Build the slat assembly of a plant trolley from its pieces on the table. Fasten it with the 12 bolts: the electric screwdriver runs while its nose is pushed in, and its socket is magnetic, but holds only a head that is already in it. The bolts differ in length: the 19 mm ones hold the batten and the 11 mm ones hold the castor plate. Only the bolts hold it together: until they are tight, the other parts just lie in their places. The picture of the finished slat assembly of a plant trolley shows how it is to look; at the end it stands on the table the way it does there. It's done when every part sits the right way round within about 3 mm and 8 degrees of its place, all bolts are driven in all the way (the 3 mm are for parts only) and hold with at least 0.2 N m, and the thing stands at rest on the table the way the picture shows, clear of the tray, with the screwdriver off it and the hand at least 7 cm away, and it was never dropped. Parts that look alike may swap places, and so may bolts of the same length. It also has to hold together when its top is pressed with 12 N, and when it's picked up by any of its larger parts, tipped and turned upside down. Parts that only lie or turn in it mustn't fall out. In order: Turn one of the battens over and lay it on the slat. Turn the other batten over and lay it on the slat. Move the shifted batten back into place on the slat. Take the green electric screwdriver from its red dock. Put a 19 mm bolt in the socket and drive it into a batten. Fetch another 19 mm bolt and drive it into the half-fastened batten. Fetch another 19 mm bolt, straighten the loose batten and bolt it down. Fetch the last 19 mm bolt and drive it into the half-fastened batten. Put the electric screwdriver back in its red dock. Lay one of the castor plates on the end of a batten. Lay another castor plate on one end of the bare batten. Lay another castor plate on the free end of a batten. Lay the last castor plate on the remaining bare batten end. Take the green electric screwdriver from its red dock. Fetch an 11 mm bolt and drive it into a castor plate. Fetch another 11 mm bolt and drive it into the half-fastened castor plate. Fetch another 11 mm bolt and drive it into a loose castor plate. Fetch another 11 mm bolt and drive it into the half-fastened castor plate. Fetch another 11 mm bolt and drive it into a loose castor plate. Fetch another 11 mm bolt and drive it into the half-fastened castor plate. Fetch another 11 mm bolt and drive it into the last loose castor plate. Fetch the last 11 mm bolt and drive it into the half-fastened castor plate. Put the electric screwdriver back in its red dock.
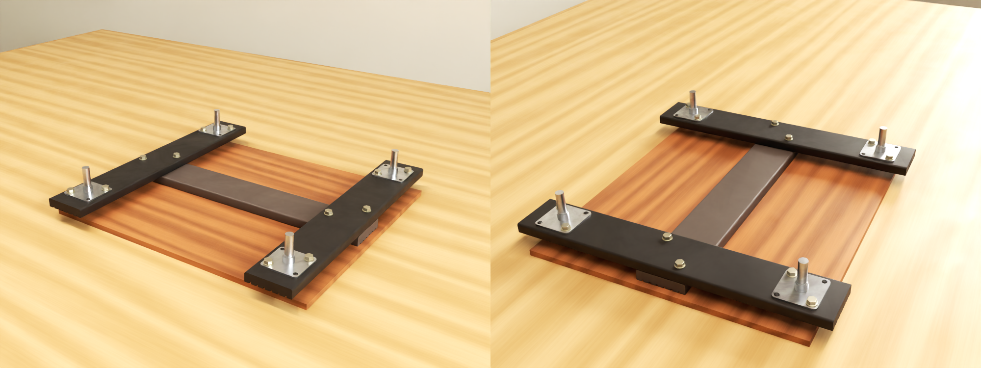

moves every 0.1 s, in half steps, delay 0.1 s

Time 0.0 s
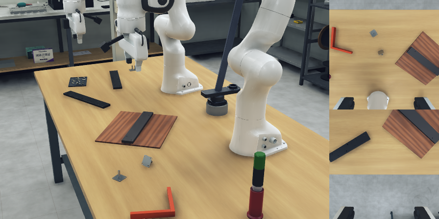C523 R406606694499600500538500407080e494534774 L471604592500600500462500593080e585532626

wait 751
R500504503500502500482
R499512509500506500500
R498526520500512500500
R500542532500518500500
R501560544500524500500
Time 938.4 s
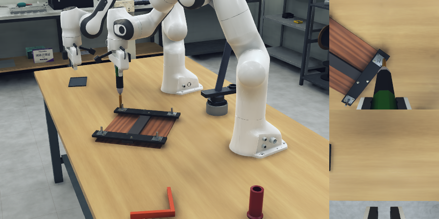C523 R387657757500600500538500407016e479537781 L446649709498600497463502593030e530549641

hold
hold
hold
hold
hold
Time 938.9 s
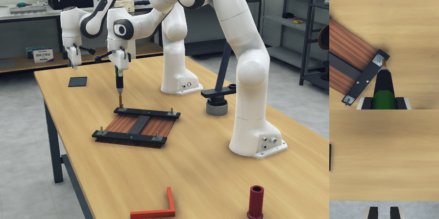C523 R387657757500600500538500407016e479537781 L446649709498600497463502593030e530549641

hold
hold
hold
hold
hold
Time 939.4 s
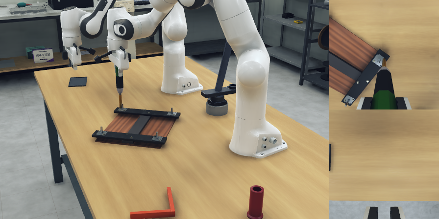C523 R387657757500600500538500407016e479537781 L446649709498600497463502593030e530549641

hold
hold
hold
hold
hold
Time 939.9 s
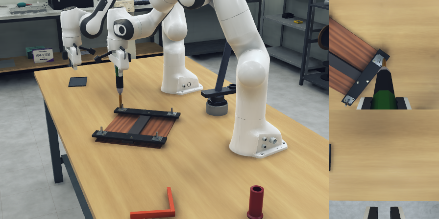C523 R387657757500600500538500407016e479537781 L446649709498600497463502593030e530549641

hold
hold
hold
hold
hold
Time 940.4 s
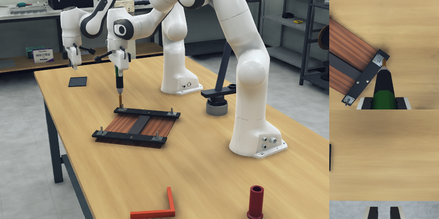C523 R387657757500600500538500407016e479537781 L446649709498600497463502593030e530549641

hold
hold
hold
hold
hold
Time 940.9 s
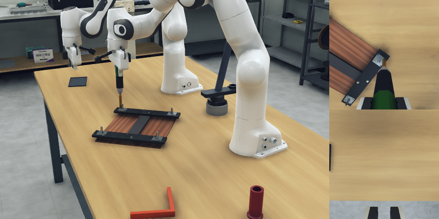C523 R387657757500600500538500407016e479537781 L446649709498600497463502593030e530549641

hold
hold
hold
hold
hold
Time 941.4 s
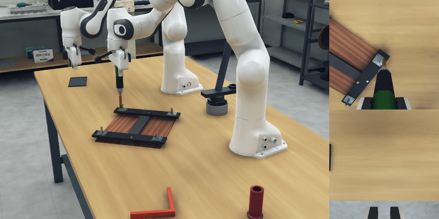C523 R387657757500600500538500407016e479537781 L446649709498600497463502593030e530549641

hold
hold
hold
hold
hold
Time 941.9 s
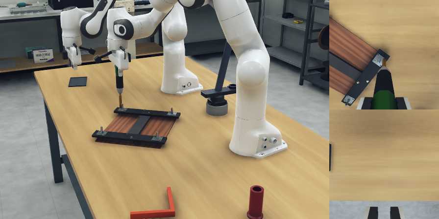C523 R387657757500600500538500407016e479537781 L446649709498600497463502593030e530549641

hold
hold
hold
hold
hold
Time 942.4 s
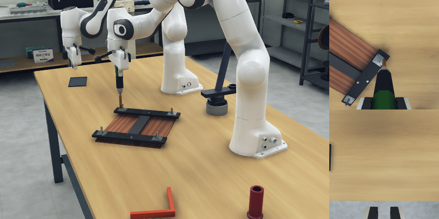C523 R387657757500600500538500407016e479537781 L446649709498600497463502593030e530549641

hold
hold
hold
hold
hold
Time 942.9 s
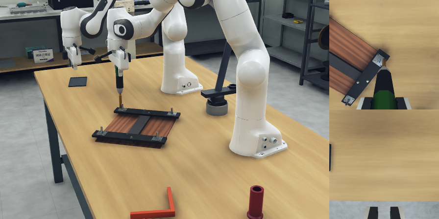C523 R387657757500600500538500407016e479537781 L446649709498600497463502593030e530549641

hold
hold
hold
hold
hold
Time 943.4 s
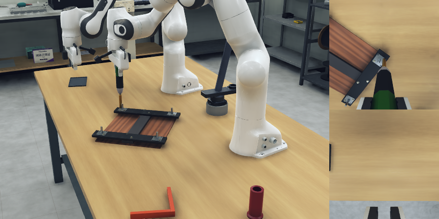C523 R387657757500600500538500407016e479537781 L446649709498600497463502593030e530549641

hold
hold
L503510500
L503500500
L503478500
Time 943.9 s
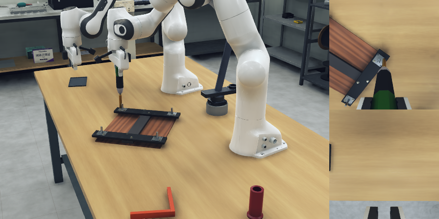C523 R387657757500600500538500407016e479537781 L446649709497600497463502593030e530549641

L501452498
L505438482
L516450450500502500500
L525472420501504498500
L527484402501504498500
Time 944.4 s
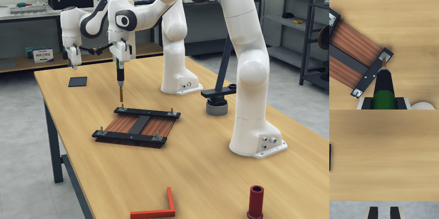C523 R387657757500600500538500407016e479538781 L448638702497600498464501593030e537544637

L530488394498504499500
L531490393498504499500
R500500500 L532492395498504499500
L532492395500504497500
L532492395500504497500
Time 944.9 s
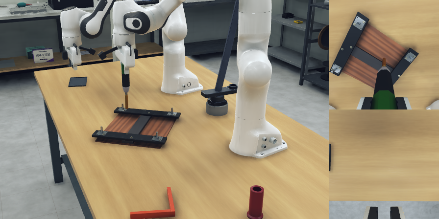C523 R387657757500600500538500407016e479538781 L457636674498600499468500595030e554535630

L530492394498504499500
L532492395498504499500
L535490395498504499500
L536488396498504499500
L538488397
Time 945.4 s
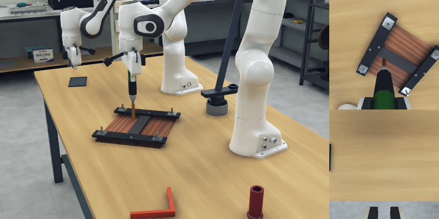C523 R387657757500600500538500407016e479538781 L466634646498600499473500596030e571532626

L539490395500502497500
L542490395
L545490397500502500500
L547490401
L550492401
